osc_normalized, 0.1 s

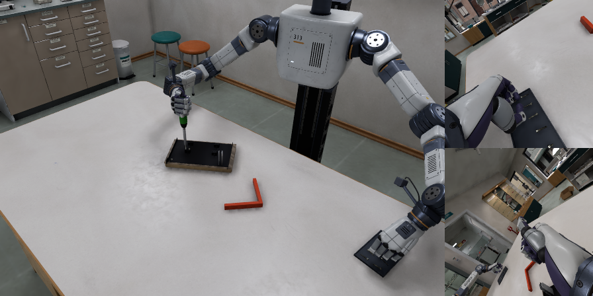R 528 -261 269, 3 100 2, 100 -3 3, 0, tips 54 100 78, 23 34 62, 5 31 67, -11 34 72, -28 43 76. L 635 439 38, -10 -22 -97, -91 41 0, 1, tips 17 -35 107, 19 -58 108, 7 -43 74, -10 -40 66, -21 -39 59. Base. Camera 1403 373 856, -69 -41 -59, -51 86 0

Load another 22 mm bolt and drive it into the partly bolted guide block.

[0.001, 0.001, -0.004, 0.000, 0.000, 0.000, 1.00, 0.000, 0.000, 0.000, 0.000, 0.000, 0.000, 0.000, 0.000, 0.000, 0.000, 0.000, 0.000, 0.000, 0.000, 0.000, 0.000, 0.000, 0.000, 0.000, 0.000, 0.000, 0.98, 0.000, 0.000, 0.000, 0.000, 0.000, 0.000, 0.000, 0.000, 0.000, 0.000, 0.000, 0.000, 0.000, 0.000, 0.000, 0.000, 0.000, 0.000]
